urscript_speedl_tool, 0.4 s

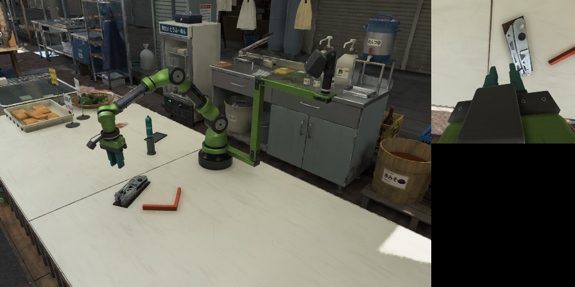R -392 653 1118, 4 100 9, 89 1 -45, 28. Camera 785, 0 45 89, 100 -1 0

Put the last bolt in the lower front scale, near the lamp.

speedl(in_tool([0.178, -0.085, -0.067, 0.07, -0.33, -0.75]), a=5)
rq_move(178)
